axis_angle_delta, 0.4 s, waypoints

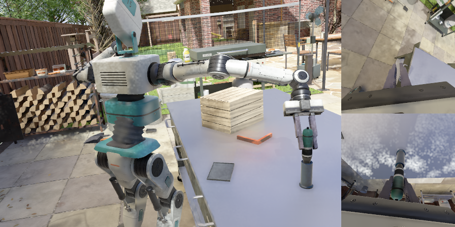R -44 -865 925, -53 -22 -82, 39 -92 0, 34. L 489 372 1067, 48 10 -87, 83 -35 43, 12. Base. Camera -1069 -991 1380, 79 54 -29, 53 -84 -11

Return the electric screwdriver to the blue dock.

right position: 0.1 0.0 -0.8; rotation: 0.11 -0.73 0.68 0.1; gripper: 0.0
left position: 0.0 0.0 0.0
base: 0.0 0.0 0.0
